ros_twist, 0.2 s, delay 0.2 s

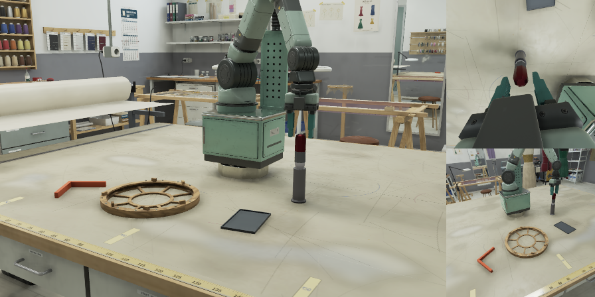R 203 316 218, 1 1 -100, 21 -98 0, 50. Camera 1460 827 465, -83 -52 -22, -53 85 0

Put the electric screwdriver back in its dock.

twist: {linear: {x: -0.001, y: 0.000, z: 0.084}, angular: {x: 0.00, y: 0.00, z: 0.00}}
gripper: {position: 0.050}
